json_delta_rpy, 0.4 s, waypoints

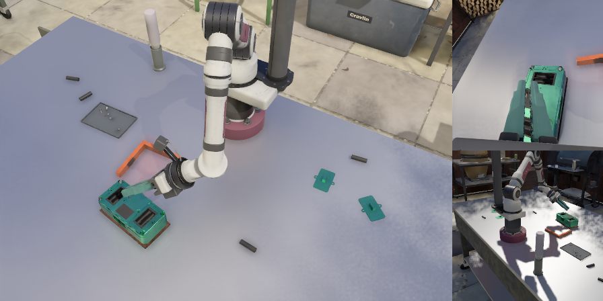R 430 -46 120, 35 -76 -54, -90 -10 -43, 6. Camera 783 442 936, -54 -34 -77, -52 86 -1

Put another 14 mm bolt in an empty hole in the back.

{"arm": {"position": {"x": 21.5, "y": 33.8, "z": -1.7}, "rotation": {"roll": -17.0, "pitch": 6.7, "yaw": 18.6}, "grip": 0.04}}
